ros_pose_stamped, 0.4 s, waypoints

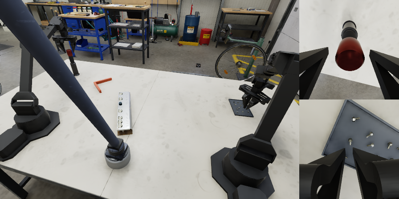R 444 -567 39, 1 -3 -100, 80 60 -1, 10. L 584 619 188, 6 2 -100, -28 96 0, 57. Camera -310 -211 571, 77 20 -60, 26 -97 1
right_pose: {position: {x: 0.4441, y: -0.5666, z: 0.0389}, orientation: {x: 0.449, y: 0.893, z: -0.010, w: 0.013}}
right_gripper: {position: 0.0103}
left_pose: {position: {x: 0.5842, y: 0.6186, z: 0.1878}, orientation: {x: -0.141, y: 0.990, z: 0.006, w: 0.031}}
left_gripper: {position: 0.0571}

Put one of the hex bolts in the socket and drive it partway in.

right_pose: {position: {x: 0.4441, y: -0.5666, z: 0.0391}, orientation: {x: 0.449, y: 0.893, z: -0.010, w: 0.013}}
right_gripper: {position: 0.0105}
left_pose: {position: {x: 0.5827, y: 0.6211, z: 0.1307}, orientation: {x: -0.140, y: 0.990, z: 0.002, w: 0.002}}
left_gripper: {position: 0.0482}
